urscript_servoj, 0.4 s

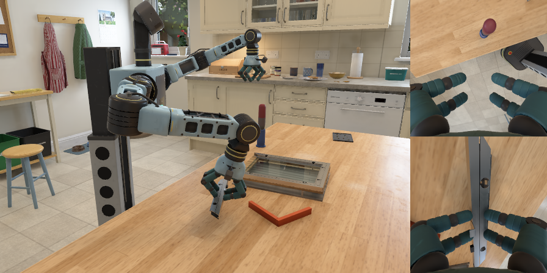R joints 72 85 -83 102 -86 97 24, 349 -437 61, -31 5 -95, -94 12 31, 15, tips 18 -16 108, 19 15 109, -19 15 109, -19 -16 107. L joints 110 51 -86 77 98 -112 68, 513 324 302, 0 0 -100, -76 -64 0, 35, tips 19 26 110, 19 -25 110, -19 -25 110, -19 25 110. Torso joints 607. Base. Camera 345 -1257 485, -4 96 -28, 100 4 -1
servoj([1.2646, 1.4901, -1.4417, 1.7829, -1.4988, 1.6863, 0.4215]) # right
rq_move(222) # right
set_thumb([0.018, -0.016, 0.108]) # right
set_index([0.019, 0.015, 0.109]) # right
set_middle([-0.019, 0.015, 0.109]) # right
set_ring([-0.019, -0.016, 0.107]) # right
servoj([1.9239, 0.8950, -1.4943, 1.3487, 1.7176, -1.9566, 1.1884]) # left
rq_move(175) # left
set_thumb([0.019, 0.026, 0.110]) # left
set_index([0.019, -0.025, 0.110]) # left
set_middle([-0.019, -0.025, 0.110]) # left
set_ring([-0.019, 0.025, 0.110]) # left
set_torso([0.607])
set_base([0.000, 0.000, 0.0000])

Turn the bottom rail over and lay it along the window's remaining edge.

servoj([1.2881, 1.4074, -1.4142, 1.8448, -1.5417, 1.7663, 0.3255]) # right
rq_move(254) # right
set_thumb([0.019, -0.012, 0.105]) # right
set_index([0.019, 0.005, 0.102]) # right
set_middle([-0.019, 0.006, 0.103]) # right
set_ring([-0.019, -0.007, 0.102]) # right
servoj([1.9238, 0.8957, -1.4941, 1.3498, 1.7176, -1.9563, 1.1889]) # left
set_thumb([0.019, 0.025, 0.110]) # left
set_index([0.019, -0.026, 0.110]) # left
set_ring([-0.019, 0.026, 0.110]) # left
set_base([0.000, 0.000, -0.0001])
